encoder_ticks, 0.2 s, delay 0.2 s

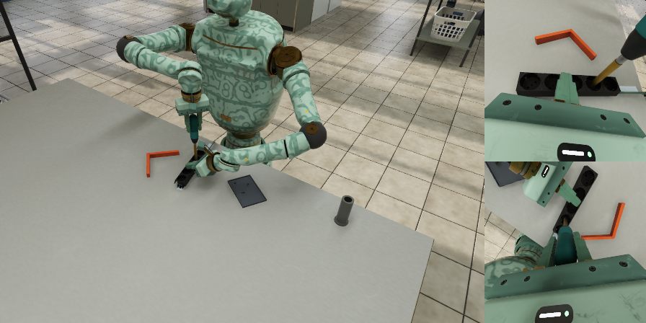R joints 108 8 -94 103 128 -104 71, 409 33 185, 0 0 -100, 82 -57 0, 32. L joints 69 46 -89 100 131 -33 118, 469 49 50, 6 -87 -49, -100 -6 0, 0. Torso joints 257. Base. Camera 1184 725 866, -66 -41 -63, -54 84 3
3278,2138,982,3217,3509,867,2860,32,2835,2572,1036,3191,3539,1667,3392,0,257,0,0,2048

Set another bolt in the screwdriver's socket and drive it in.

3278,2142,984,3215,3512,866,2855,22,2836,2571,1032,3188,3535,1667,3395,0,257,0,0,2048
